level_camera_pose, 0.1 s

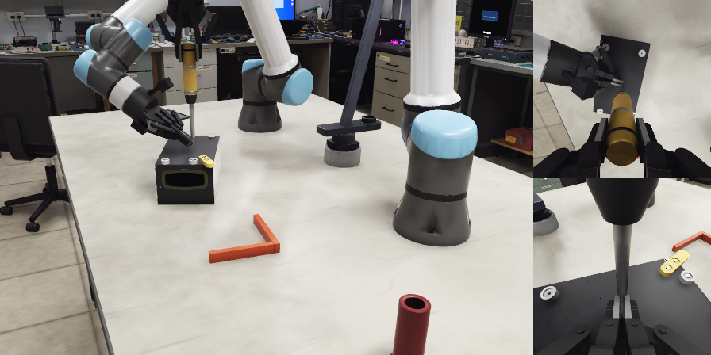R -194 347 1145, 81 55 -21, -26 0 -97, 2. L -171 144 1138, 0 100 0, 98 0 19, 30. Camera 471, 0 36 93, 100 -1 0
R451587536581555479474500403002 L457536535500600500598500519030

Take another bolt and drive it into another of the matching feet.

R451586536581555479474500403000 L457536535500600500598500520000
